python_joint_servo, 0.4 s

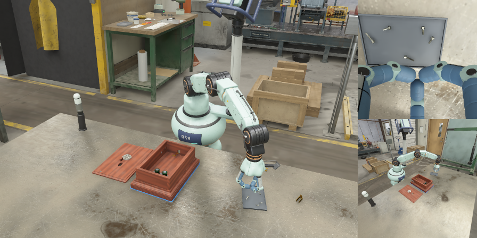R joints -40 54 47 -4 70 53, 490 444 71, -3 4 -100, 98 -21 -4, 6, tips 0 -11 132, 10 5 132, -10 5 132. Torso joints 180. Base. Camera 1561 565 907, -82 -34 -45, -39 92 2
arm.servo_j([-0.698, 0.949, 0.820, -0.069, 1.220, 0.924])
arm.gripper.move(0.006)
arm.move_thumb(0.000, -0.011, 0.132)
arm.move_index(0.010, 0.005, 0.132)
arm.move_middle(-0.010, 0.005, 0.132)
torso.move(0.180)
base.move(0.000, 0.000, 0.000)

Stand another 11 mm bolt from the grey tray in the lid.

arm.servo_j([-0.735, 1.060, 0.686, -0.068, 1.222, 0.946])
arm.move_middle(-0.010, 0.005, 0.133)
